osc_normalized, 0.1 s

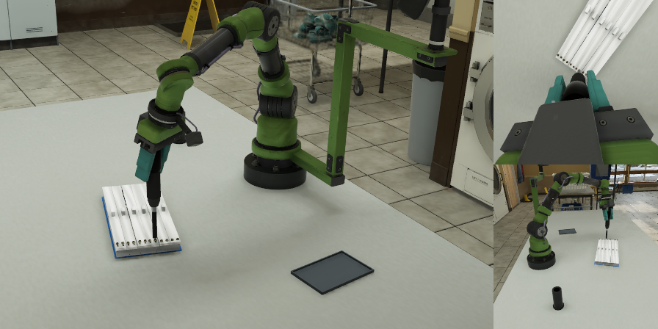R 450 218 954, 15 -26 -95, -86 -50 0, 37. Camera 950 1445 1538, -47 -79 -40, -87 50 3

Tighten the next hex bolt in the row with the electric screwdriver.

[0.002, 0.000, -0.010, 0.000, 0.000, 0.000, 1.00]
